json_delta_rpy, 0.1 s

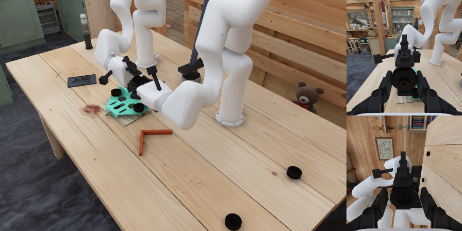R 422 157 248, 0 100 0, 0 0 -100, 66. L 422 184 250, 0 -100 0, -100 0 0, 49. Camera 890 962 810, -49 -61 -62, -78 62 0

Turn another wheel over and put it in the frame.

{"right": {"grip": 0.34}, "left": {"grip": 0.34}}
